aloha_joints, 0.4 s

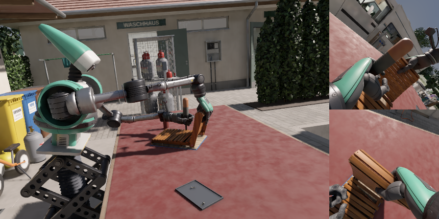R joints 106 -3 -98 24 95 -81 57, 679 -17 142, -38 31 -87, 79 -38 -48, 0, tips 29 36 124, 20 48 123, 3 48 126, -12 45 120, -27 84 110. L joints 35 31 -27 87 110 -27 16, 635 81 117, 12 -99 -7, -99 -12 0, 1, tips 18 -35 106, 19 -60 108, 6 -42 76, -10 -40 66, -21 -39 61. Torso joints 181. Base. Camera 359 -1144 481, 12 97 -22, 99 -14 -9
[0.615, 0.548, -0.465, 1.512, 1.912, -0.467, 0.278, 0.01, 0.018, -0.035, 0.106, 0.019, -0.060, 0.108, 0.006, -0.042, 0.076, -0.010, -0.040, 0.066, -0.021, -0.039, 0.061, 1.853, -0.057, -1.704, 0.425, 1.661, -1.422, 0.996, 0.00, 0.029, 0.036, 0.124, 0.020, 0.048, 0.123, 0.003, 0.048, 0.126, -0.012, 0.045, 0.120, -0.027, 0.084, 0.110, 0.181, 0.000, 0.000, 0.000]

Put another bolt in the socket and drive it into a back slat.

[0.621, 0.567, -0.481, 1.521, 1.893, -0.453, 0.311, 0.01, 0.018, -0.035, 0.106, 0.018, -0.059, 0.108, 0.006, -0.044, 0.074, -0.010, -0.040, 0.065, -0.021, -0.039, 0.059, 1.850, -0.060, -1.700, 0.413, 1.665, -1.428, 0.994, 0.11, 0.024, 0.027, 0.124, 0.020, 0.059, 0.125, 0.002, 0.058, 0.125, -0.012, 0.058, 0.122, -0.028, 0.093, 0.108, 0.181, 0.000, 0.000, 0.000]
